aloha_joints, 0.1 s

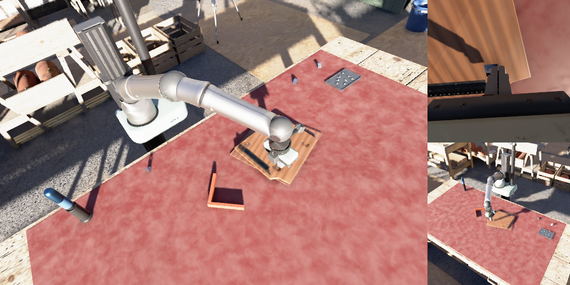R joints -14 62 18 47 -9 70 -67, 694 290 51, -1 14 -99, 100 5 0, 0. Torso joints 406. Base. Camera 1002 -104 808, -57 27 -77, 58 80 -15
[-0.251, 1.081, 0.318, 0.824, -0.153, 1.215, -1.175, 0.00, 0.406, 0.000, 0.000, 0.000]

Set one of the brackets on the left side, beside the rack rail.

[-0.250, 1.081, 0.318, 0.829, -0.153, 1.209, -1.174, 0.00, 0.406, 0.000, 0.000, 0.000]
